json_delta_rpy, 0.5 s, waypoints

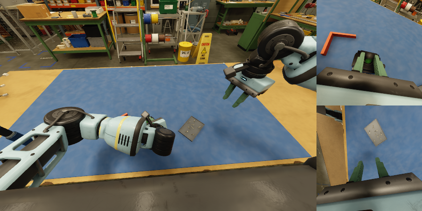R 434 -308 1041, 0 0 -100, 94 35 0, 36. L 468 31 875, 76 30 -57, 37 -93 1, 27. Base. Head -4 50. Camera 175 -5 1342, 64 -5 -77, -7 -100 0

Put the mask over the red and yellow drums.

{"right": {"position": {"x": -0.2, "y": -0.2, "z": 0.3}}, "left": {"position": {"x": 0.0, "y": 0.0, "z": -3.0}, "grip": 0.00}, "base": {"forward": 0.1, "left": -0.2, "turn_left": 0.0}}
